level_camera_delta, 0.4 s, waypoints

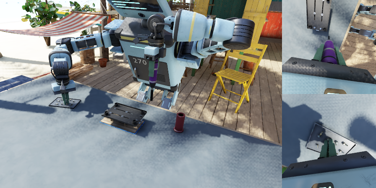R -404 550 905, -4 100 4, -84 -1 -54, 3. L 67 304 779, 0 100 0, 48 0 88, 33. Base. Camera 566, 2 47 88, 100 -4 0

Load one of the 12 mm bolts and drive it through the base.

R501496500500500500497 L499496501500500500467 B500500500
